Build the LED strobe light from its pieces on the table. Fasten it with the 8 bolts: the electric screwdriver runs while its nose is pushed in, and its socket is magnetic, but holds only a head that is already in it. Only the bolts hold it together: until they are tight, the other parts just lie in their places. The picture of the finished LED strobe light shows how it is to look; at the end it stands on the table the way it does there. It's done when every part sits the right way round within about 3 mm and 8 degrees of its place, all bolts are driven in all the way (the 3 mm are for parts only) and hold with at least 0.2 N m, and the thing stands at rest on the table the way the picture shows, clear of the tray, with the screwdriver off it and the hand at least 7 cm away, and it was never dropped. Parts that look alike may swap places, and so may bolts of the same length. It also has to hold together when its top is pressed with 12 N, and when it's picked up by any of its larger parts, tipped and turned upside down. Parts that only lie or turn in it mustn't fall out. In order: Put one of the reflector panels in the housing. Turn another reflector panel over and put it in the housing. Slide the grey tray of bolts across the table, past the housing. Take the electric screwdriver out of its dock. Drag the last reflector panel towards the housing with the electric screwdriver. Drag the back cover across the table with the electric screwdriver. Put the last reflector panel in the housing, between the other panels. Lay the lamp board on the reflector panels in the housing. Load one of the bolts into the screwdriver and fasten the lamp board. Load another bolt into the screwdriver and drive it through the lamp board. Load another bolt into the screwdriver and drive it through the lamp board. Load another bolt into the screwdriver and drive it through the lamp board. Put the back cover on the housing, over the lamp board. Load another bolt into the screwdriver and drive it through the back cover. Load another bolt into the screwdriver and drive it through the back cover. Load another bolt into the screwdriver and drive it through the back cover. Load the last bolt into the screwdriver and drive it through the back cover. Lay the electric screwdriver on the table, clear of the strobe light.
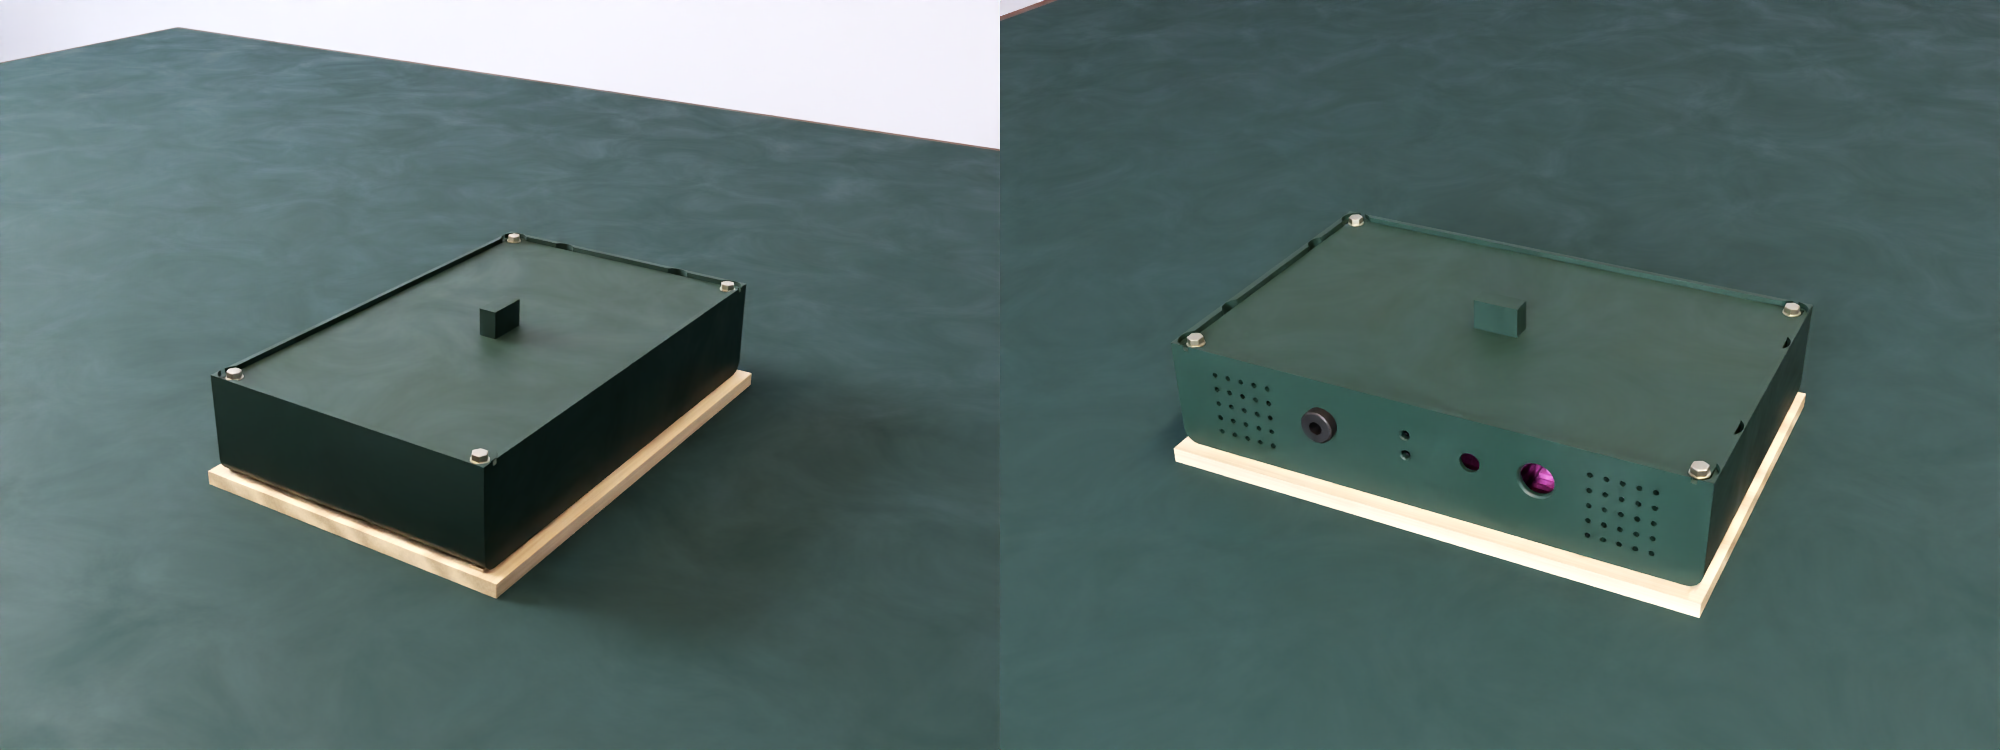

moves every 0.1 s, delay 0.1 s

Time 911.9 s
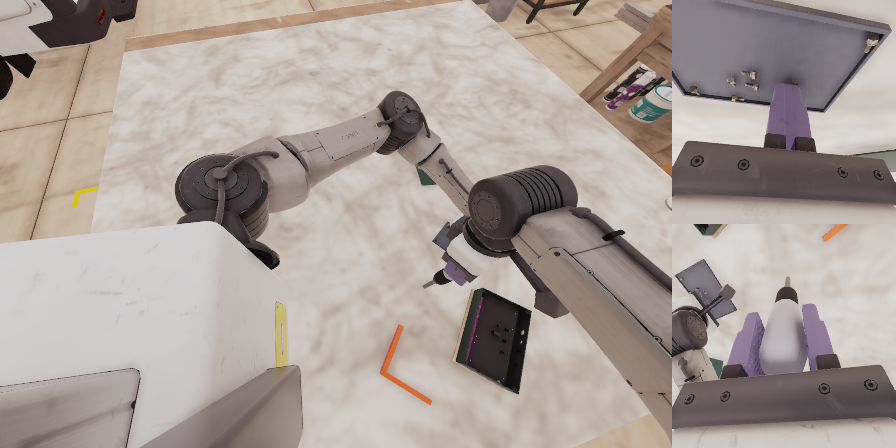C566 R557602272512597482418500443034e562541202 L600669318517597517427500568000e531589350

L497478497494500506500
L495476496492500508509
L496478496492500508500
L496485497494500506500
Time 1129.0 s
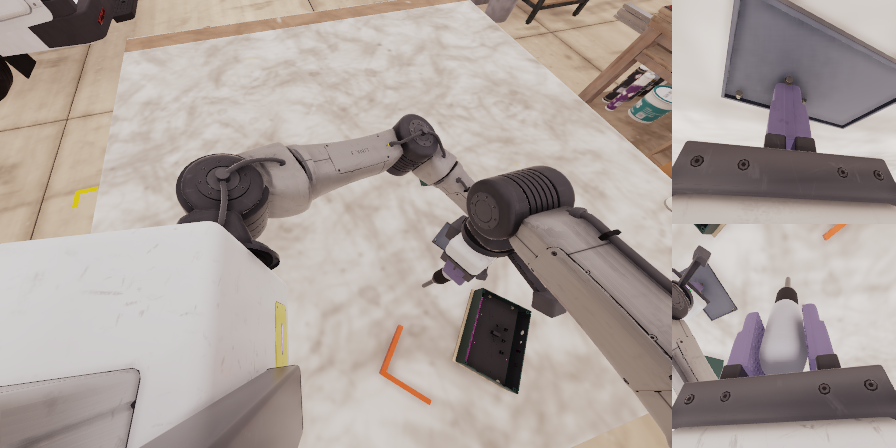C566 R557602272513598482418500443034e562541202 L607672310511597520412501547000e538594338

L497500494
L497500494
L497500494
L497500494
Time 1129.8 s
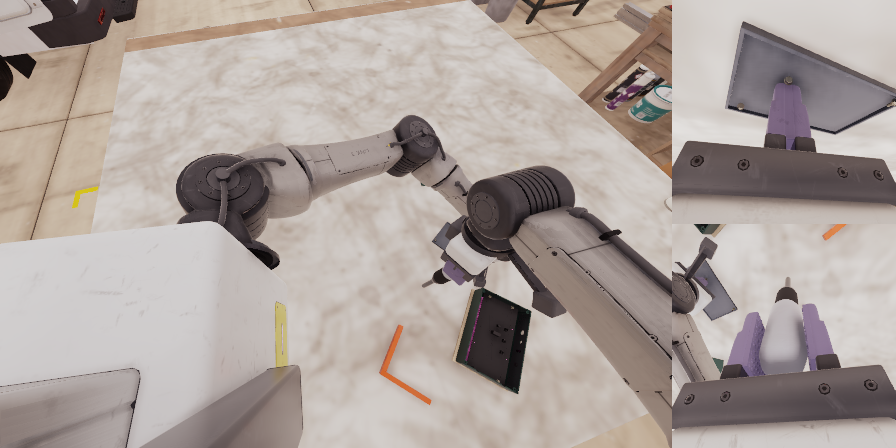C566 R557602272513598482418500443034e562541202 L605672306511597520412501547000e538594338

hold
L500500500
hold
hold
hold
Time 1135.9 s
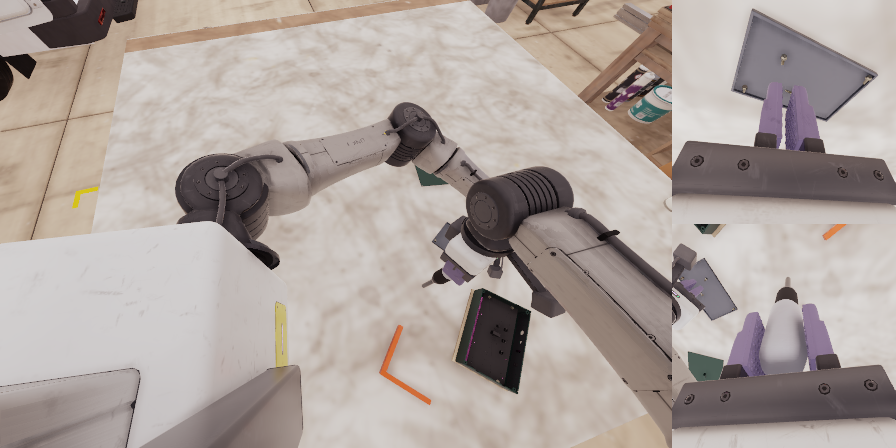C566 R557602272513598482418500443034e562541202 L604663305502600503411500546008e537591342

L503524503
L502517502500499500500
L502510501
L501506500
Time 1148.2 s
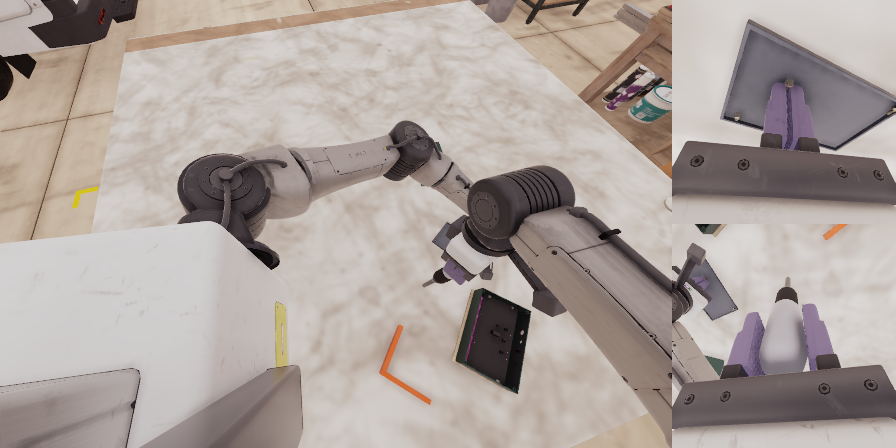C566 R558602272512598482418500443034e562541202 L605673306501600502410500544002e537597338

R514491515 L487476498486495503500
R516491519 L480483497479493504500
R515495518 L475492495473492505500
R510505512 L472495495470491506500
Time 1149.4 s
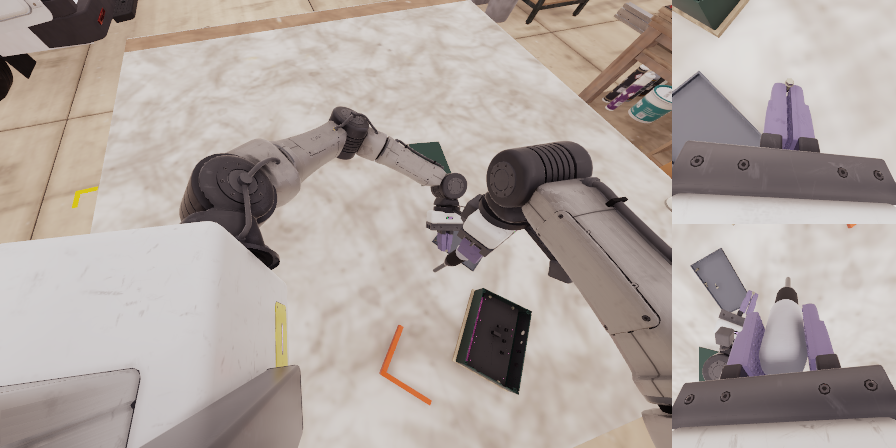C566 R566602282513598482418500443034e560545210 L578658301501550413400508503002e504608362

L482495485475493505500
L489498473483495503500e484528489
L496500464490497501500e490529484
L500502465
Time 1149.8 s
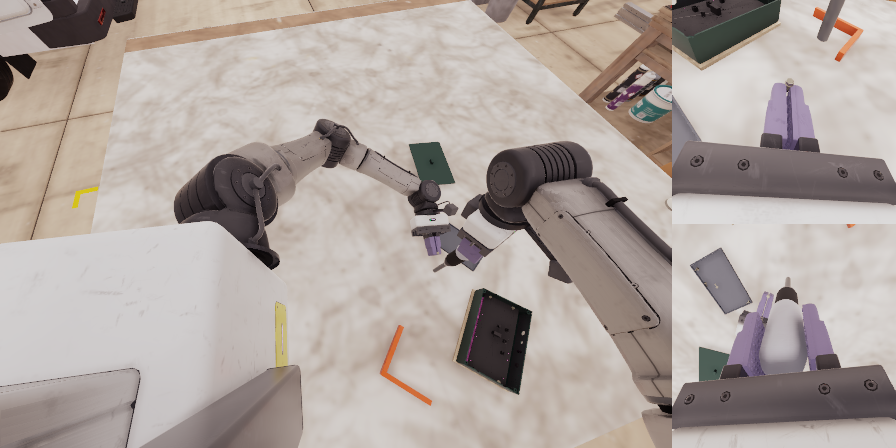C565 R566602282512598482418500443034e560545210 L570656295509518402400501491002e494618361

L501501474
L502501487500500500500
hold
hold
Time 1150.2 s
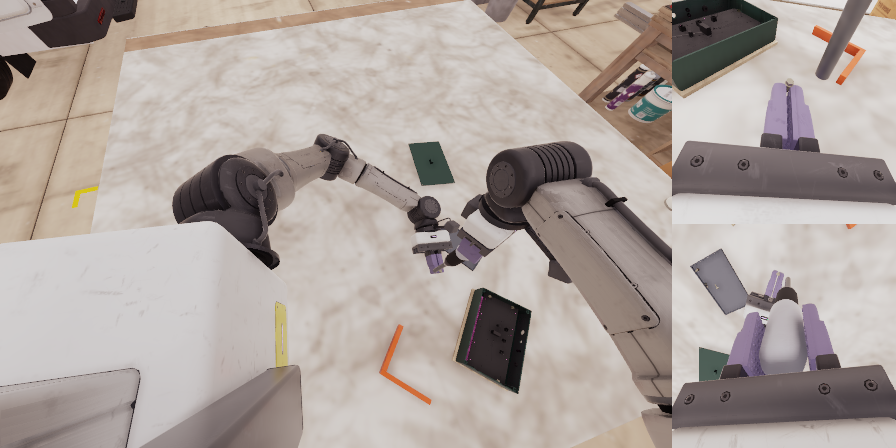C566 R566602282513598482418500443034e560545210 L570657283510514401400500490002e494624357

L500500500
hold
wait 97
R503500500
R507500500
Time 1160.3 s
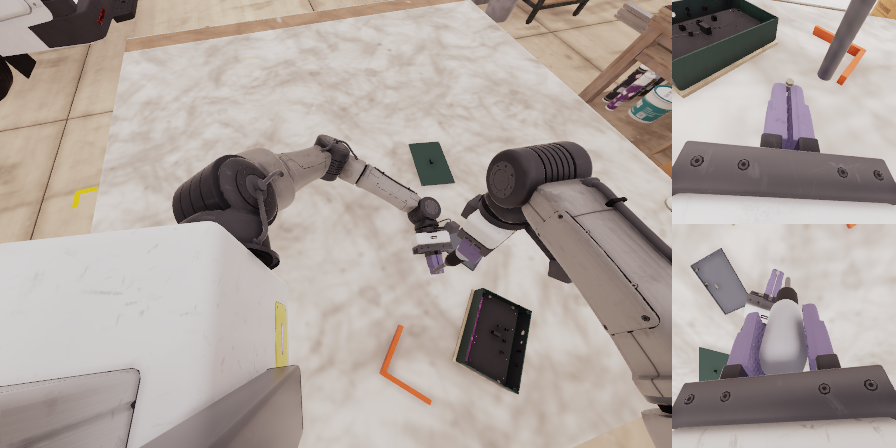C566 R566602282513598482418500443034e560545210 L570657283510514401400500490002e494624357

R511501500
R514502501
R511504501e500501502
R505504500
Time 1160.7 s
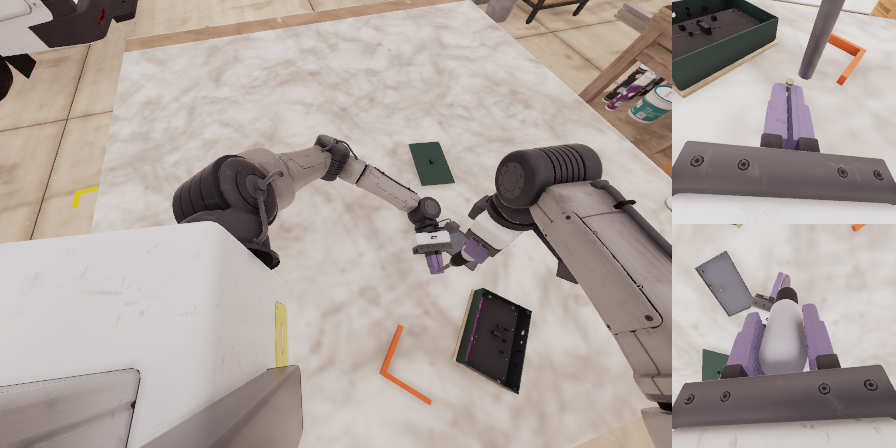C566 R570603282512598482418500443034e560546210 L570657283510514401400500490002e494624357

R501503499 L500499500
R500503499
R500502500
R500502501
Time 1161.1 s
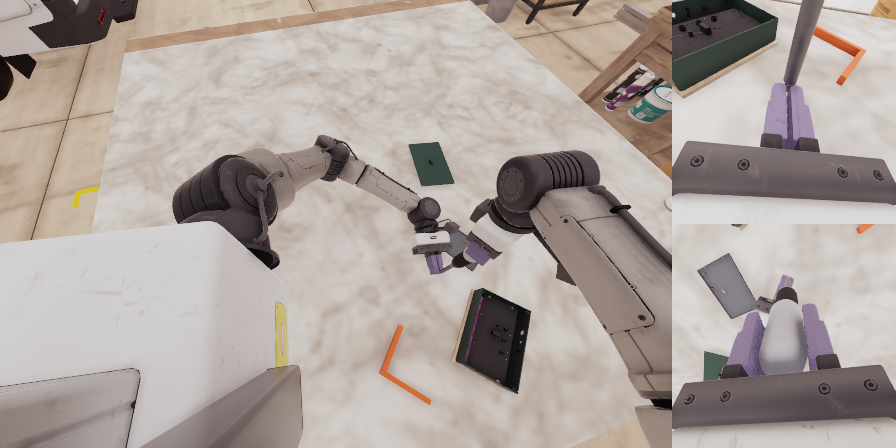C566 R571605281513598482418500443034e561547210 L570657283510514401400500490002e494624357

R500502501500493500500 L501499500
R501502500500482500500
R501502500500475500500
R501502500500473500500
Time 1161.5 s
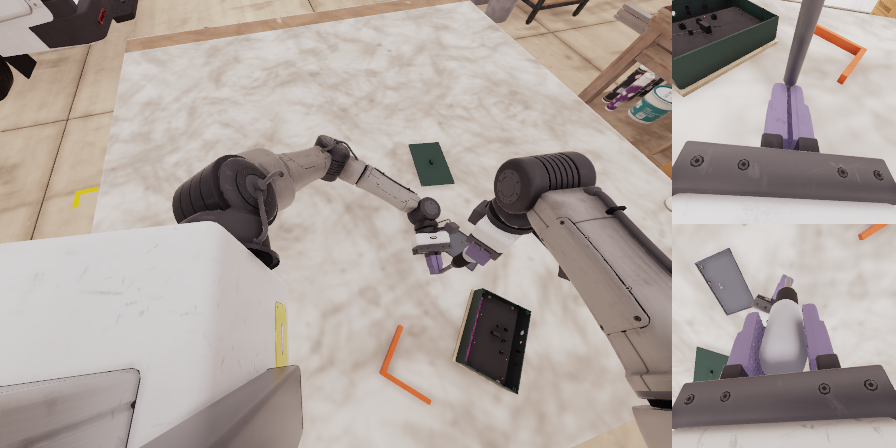C566 R572606282515598483425500434034e561548210 L570658283510515402400500490001e494624357

R500501501500473500500e502499493
R501502500500473500500
R501502501500473500500
R501501501500473500500
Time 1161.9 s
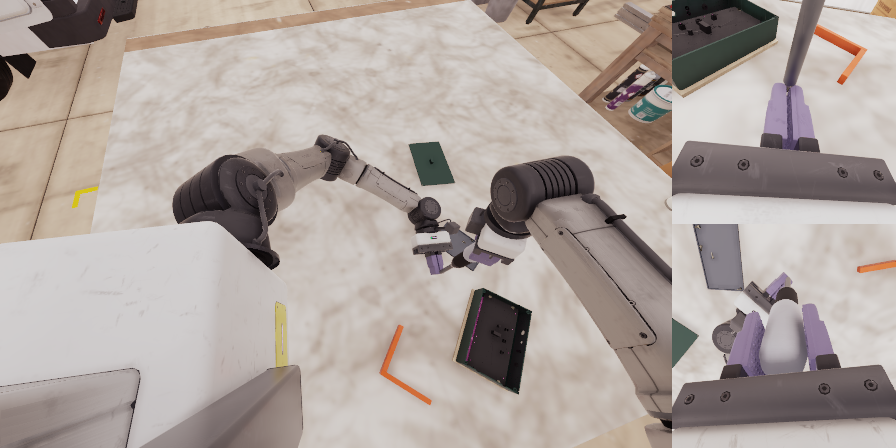C566 R572605282520598491457500410034e562547207 L570657283510514402400500490002e494624357

R500501501500473500500e503500492
R500501501500473500500
R500501501500473500500
R501501502500474500500
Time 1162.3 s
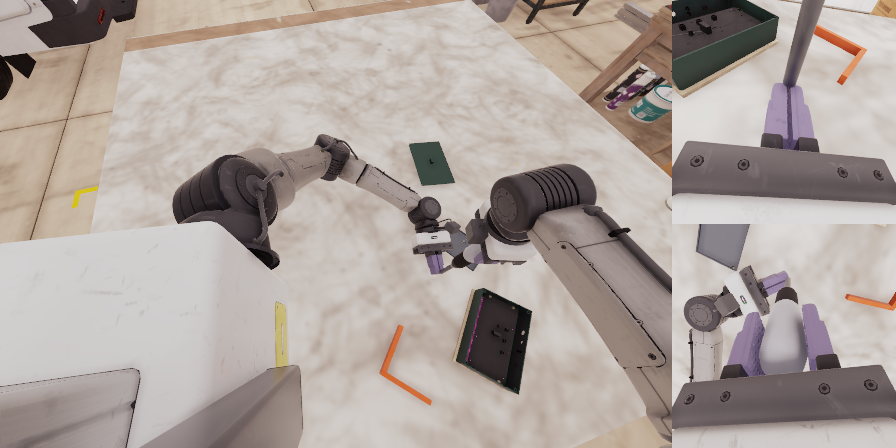C566 R572605283522598500500500400034e564548203 L570657283510514402400500490001e494624357

R501501501500474500500e504503491
R500502501501473500500
R500502501501480500500
R500502500500491500500
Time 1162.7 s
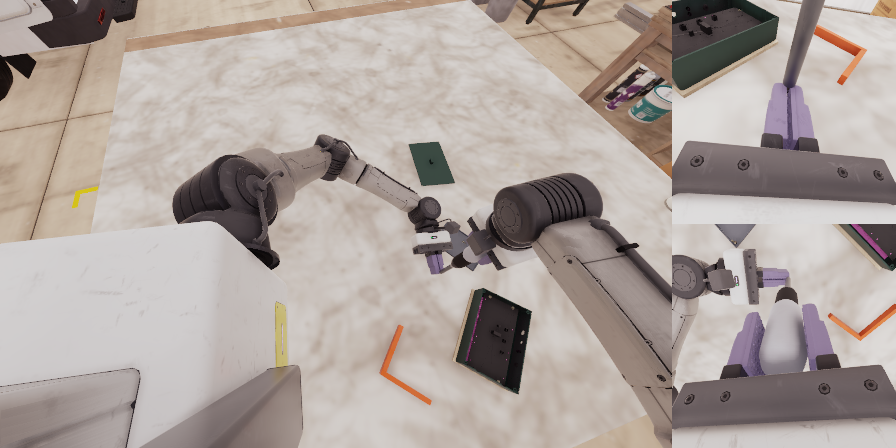C566 R573606284520598507534500406034e565549200 L570657283510515402400500490001e494624357

hold
hold
hold
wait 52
R501501500500508500500
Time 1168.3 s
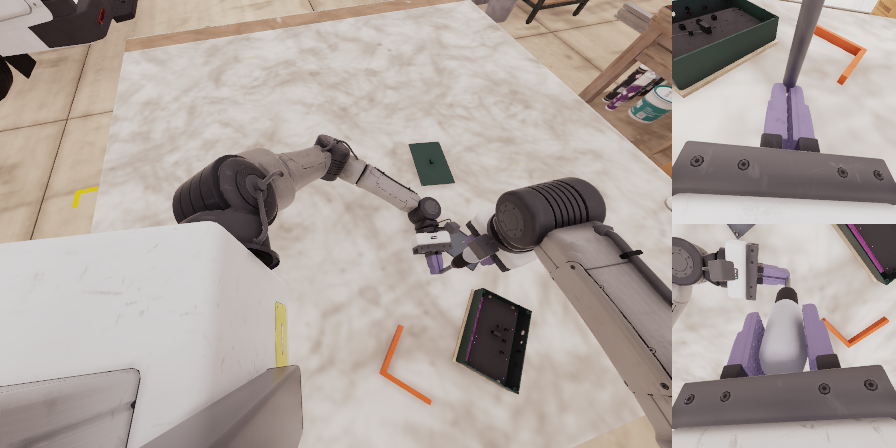C566 R573606284519598509542500409034e565550199 L570657283510515402400500490002e494624357

R501501500500519500500
R500501500500526500500e496495508
R500501499500527500500
R500501499501527500500
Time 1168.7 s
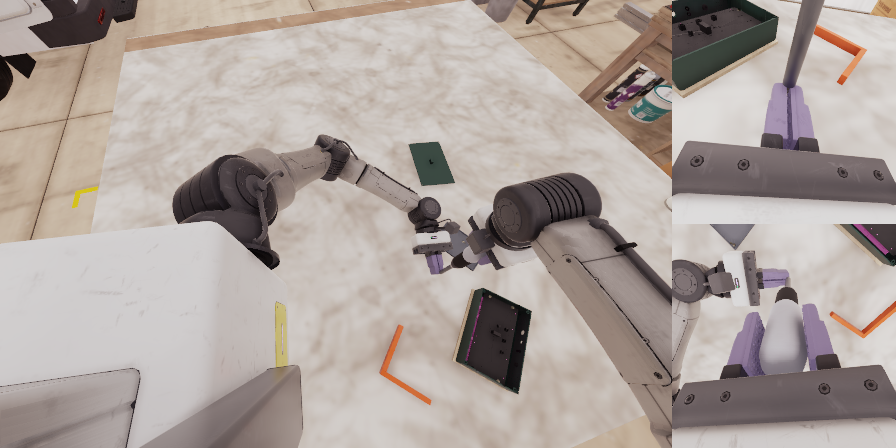C566 R573606283521598503515500401034e564548202 L570657283510514402400500490001e494624357

R500501499500528500500
R500501499500528500500e496497510
R500501499500527500500
R500500499500527500500
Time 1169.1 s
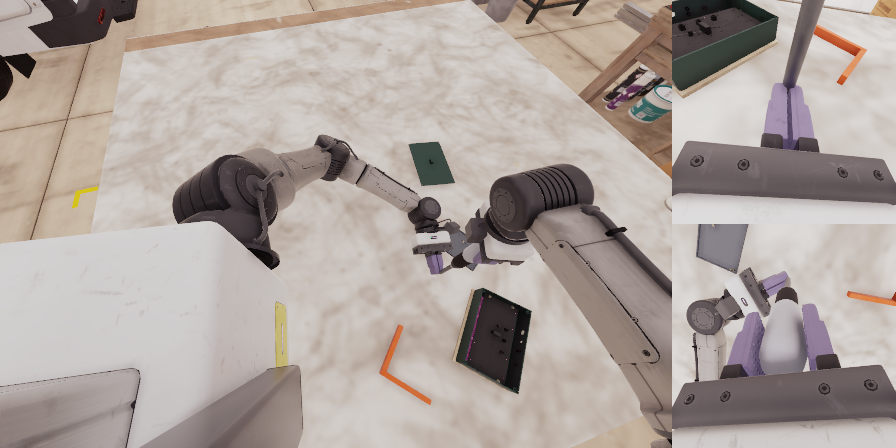C566 R573606282521598496480500402034e563548205 L570657283510514402400500490001e494624357

R500501499500528500500
R500501500500528500500
R500501500500527500500e496499508
R499500500500527500500
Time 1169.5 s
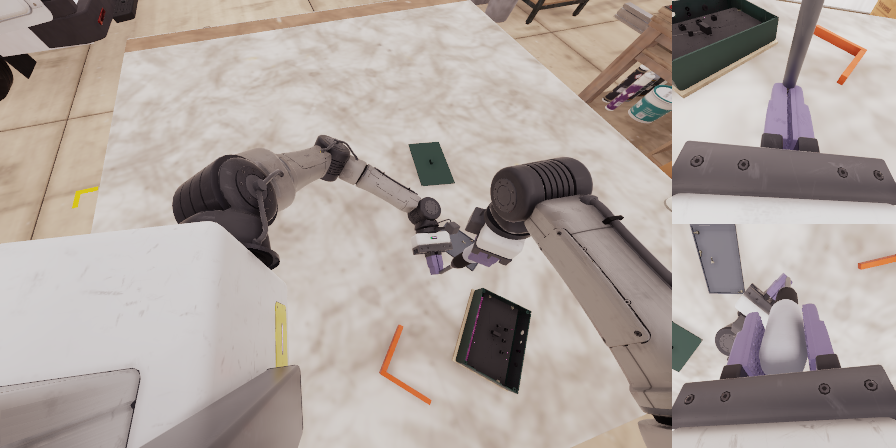C566 R572606282518598487444500417034e562548208 L570657283510514402400500490001e494624357

R499500499501527500500
R499500499500519500500
R500501500
R500501500500501500500
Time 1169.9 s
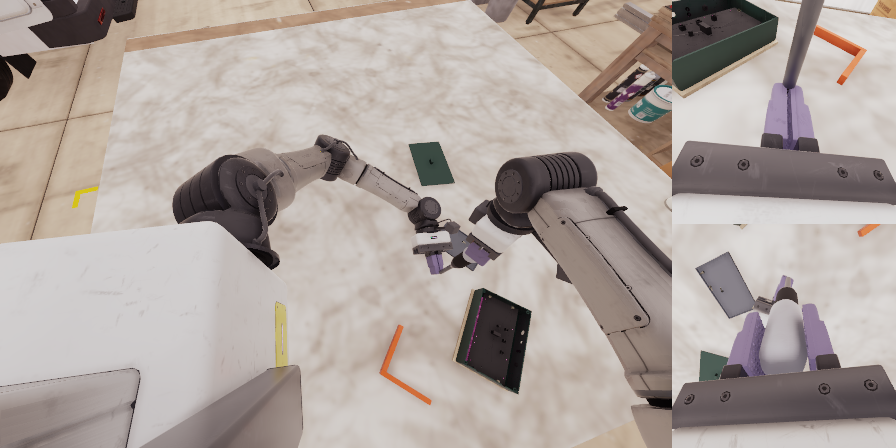C566 R571606282513597482418500442034e561548210 L570657283510514402400500490001e494624357

R500500500
hold
hold
hold
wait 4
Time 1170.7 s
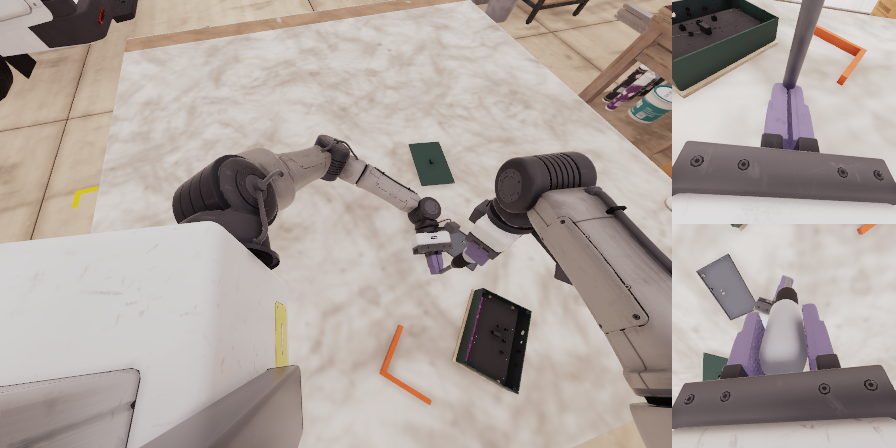C566 R571606282513597482418500443034e561548210 L570657283510514402400500490001e494624357

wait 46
L500500500500500500514
L500500500500500500508
hold
hold
hold
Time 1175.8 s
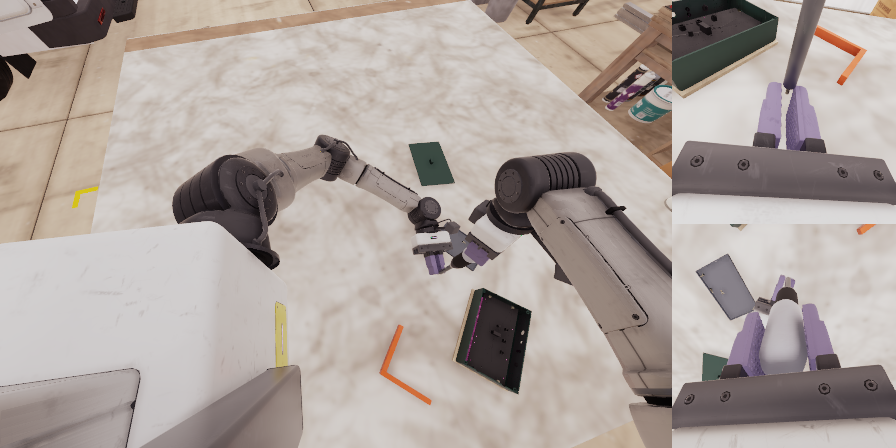C566 R571606282513597482418500443034e561548210 L570657283510514402400500490009e494624357

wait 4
R500496501
R501493500
R501490500
R501490500
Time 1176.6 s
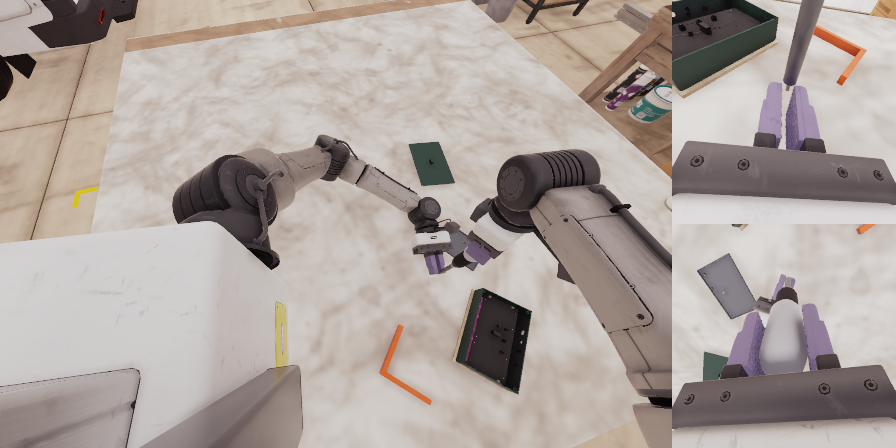C566 R572604282513597482418500443034e561547210 L570657283510514401400500490009e494624357

R500492500
R500495500
hold
hold
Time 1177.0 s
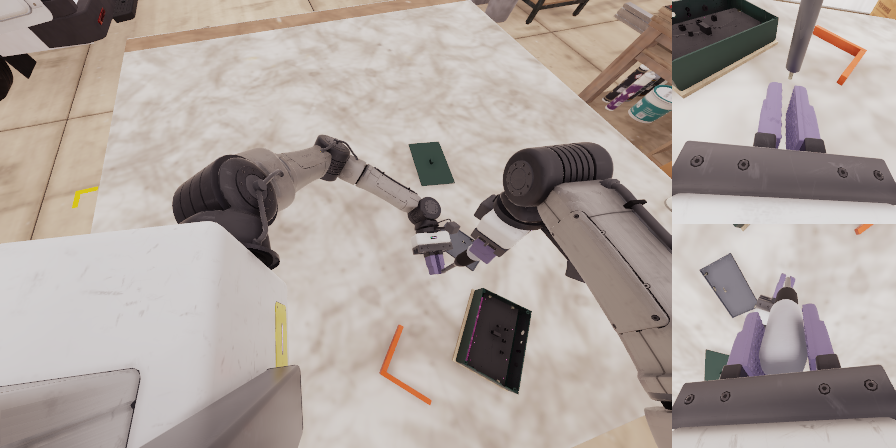C566 R572602282513598482418500443034e560546210 L570657283510514401400500490009e494624357

hold
hold
hold
hold
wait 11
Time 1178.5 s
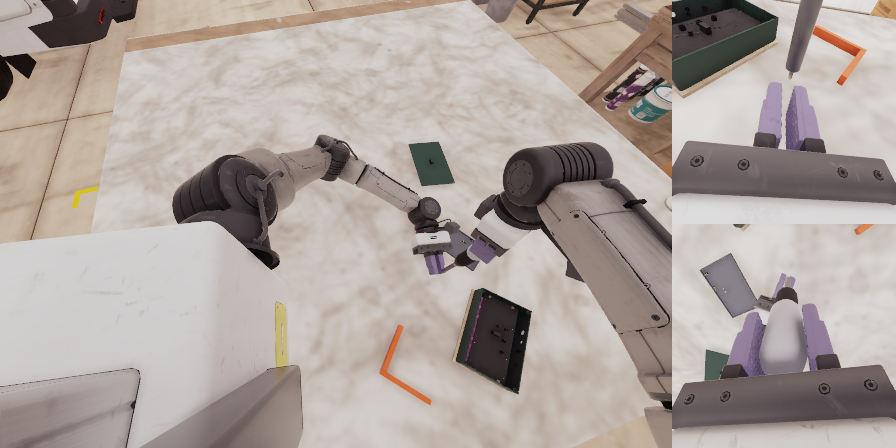C566 R572602282513597482418500443034e560546210 L570657283510514401400500490009e494624357

hold
hold
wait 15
R501499497
R502499492e502495492
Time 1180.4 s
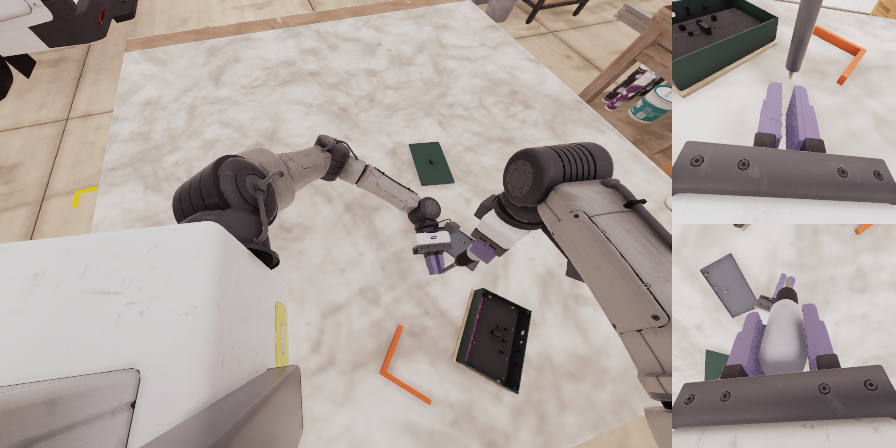C566 R572602282513597482418500443034e560546210 L570657283510514401400500490009e494624357

R506500483
R511502471
R515504461 L502499498501500500500
R516504456e512497459 L504499495502500500500
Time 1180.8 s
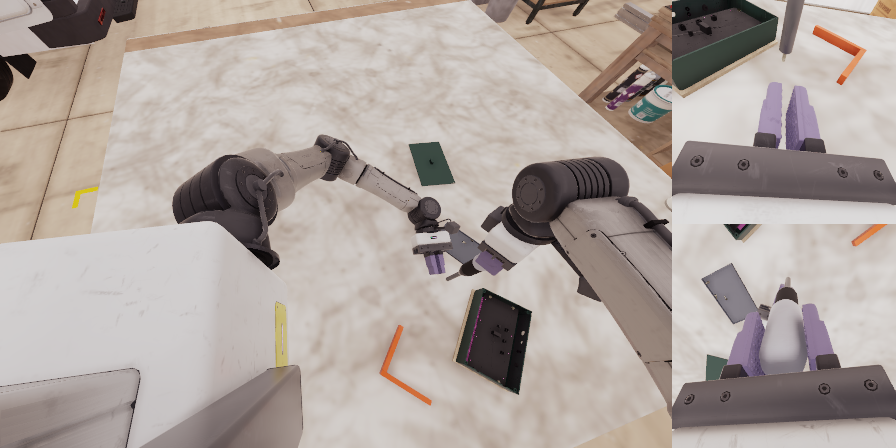C565 R574603274513597482418500443034e563545203 L570657283510514402400500490009e494624357

R516503455 L508498490505500501500
R516502455 L512496483510500501500
R516503454e505498457 L516494475514500501500
R515503454 L520492469517500502500
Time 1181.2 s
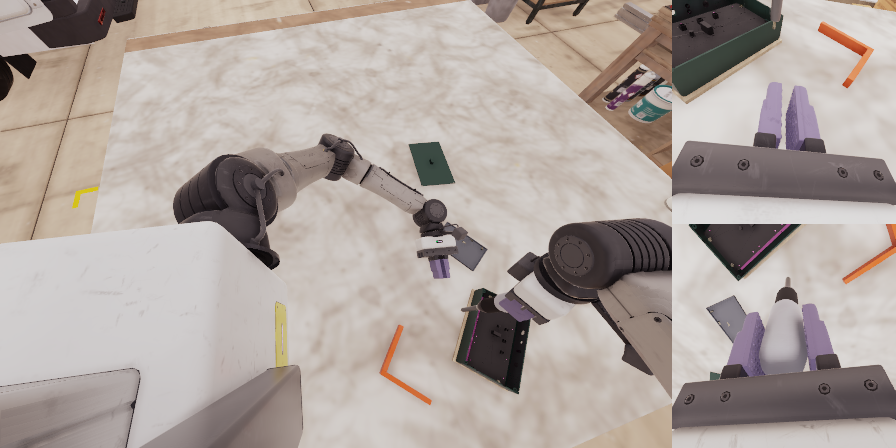C566 R581605255513598482418500443034e568545184 L573656279510522403400499490009e499622356

R515502453 L522491467518500502500
R516504454e500501458 L522489466518500501500
R514508461 L521490466518500502500
R509515475 L521491467519499502500
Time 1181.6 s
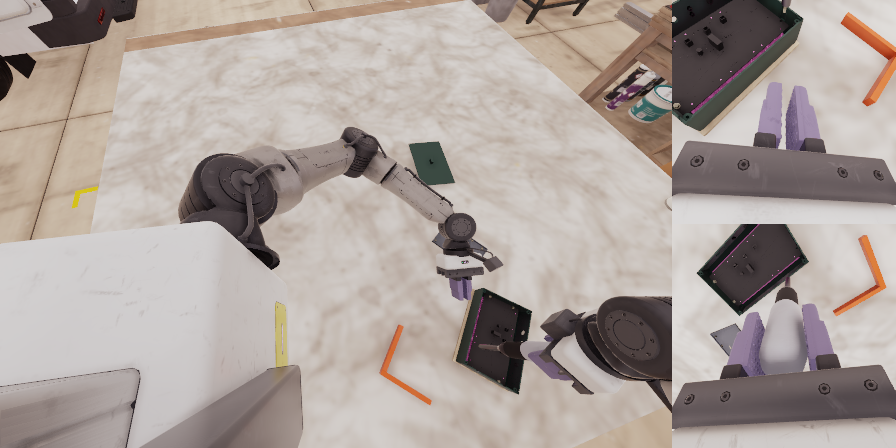C566 R587606235513598482418500443034e568545166 L582652265508547412400500490009e514614352

R504517487 L521491469519499502500
R501510496 L520490470518500502500
L519492473516500501500
L516493478513500501500e528478474
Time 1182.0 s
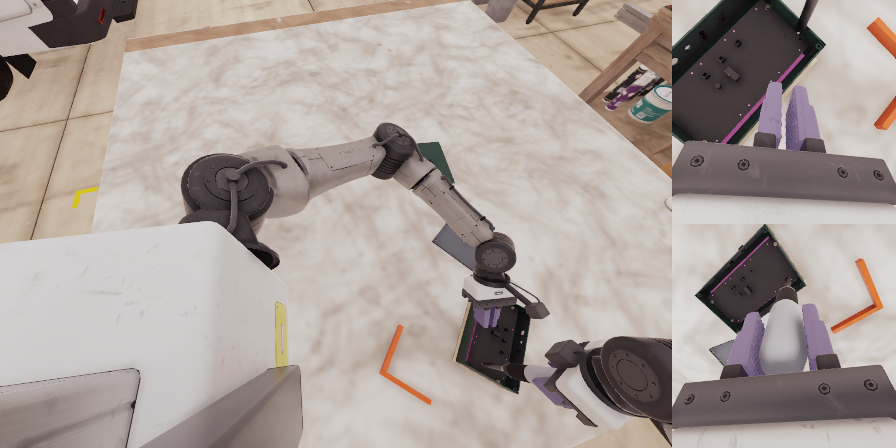C565 R590613228513598482418500443034e568548159 L591649251507569428401499490009e532602342

L510495485509500501500
R500499501 L505497493
L502499498502500500500
hold
